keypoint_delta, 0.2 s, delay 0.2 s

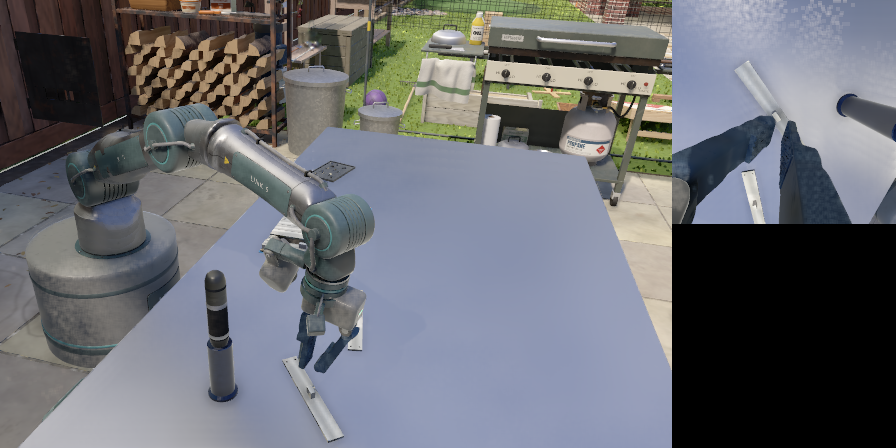R -20 586 681, -14 99 7, -91 -16 39, 13. Base. Camera 668, 2 45 89, 100 -4 0

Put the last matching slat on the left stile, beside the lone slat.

R512507502477499501473493483
